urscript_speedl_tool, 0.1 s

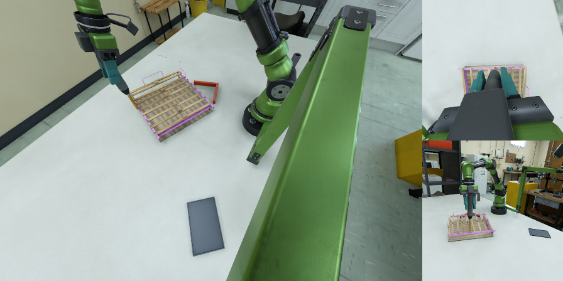R -319 298 393, -21 95 -22, -71 1 70, 34. Camera 528, 0 88 47, 100 0 0

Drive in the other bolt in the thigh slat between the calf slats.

speedl(in_tool([0.000, 0.000, 0.000, 0.00, 0.00, 0.00]), a=5)
rq_move(255)
